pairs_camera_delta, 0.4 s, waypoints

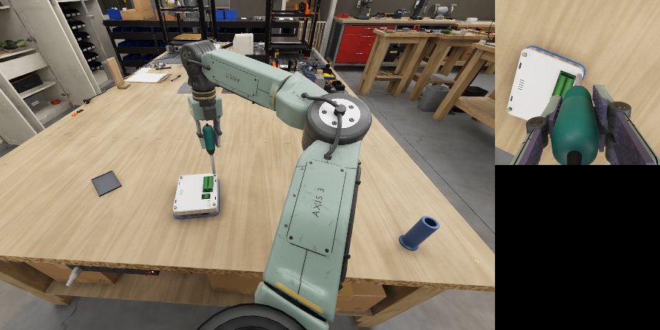R -123 -78 649, -3 75 67, 89 -28 36, 33. Base. Camera 565, 0 -75 -66

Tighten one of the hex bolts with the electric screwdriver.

position x=+0 y=+4 z=+3 rotation rx=+0.3 ry=+0.0 rz=+0.0 grip=-33
